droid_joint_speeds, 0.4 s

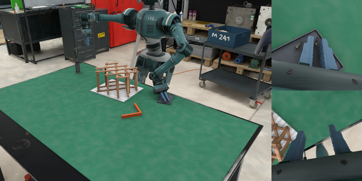R joints 89 66 -79 104 92 -100 58, 441 -340 301, 1 0 -100, -35 -94 0, 46. L joints 67 48 -126 101 25 -92 -26, 384 415 18, 29 76 -58, 93 -36 0, 13. Torso joints 441. Base. Camera 1646 1192 821, -69 -58 -44, -64 76 1

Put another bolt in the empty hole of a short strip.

[0.00, 0.00, 0.00, 0.00, 0.00, 0.00, 0.00, 0.58, -0.01, -0.01, 0.00, -0.01, 0.00, 0.00, 0.00, 1.00, 0.000, 0.000, 0.000, 0.000]
